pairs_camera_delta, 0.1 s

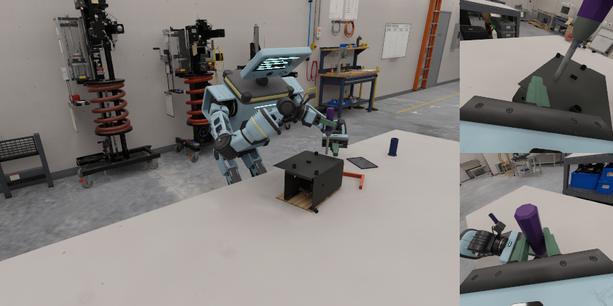R 425 -124 1184, 94 33 9, -3 35 -94, 28. L 464 0 1239, -25 59 -77, -96 -6 26, 0. Base. Camera 624, -4 -94 -35

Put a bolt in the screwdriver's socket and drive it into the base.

R: position x=+0 y=-1 z=+0 rotation rx=+0.1 ry=+0.1 rz=+0.0 grip=-28 | L: position x=+1 y=+1 z=+1 rotation rx=+0.4 ry=-0.1 rz=-0.2 | base forward=+0 left=+0 turn_left=+0.0
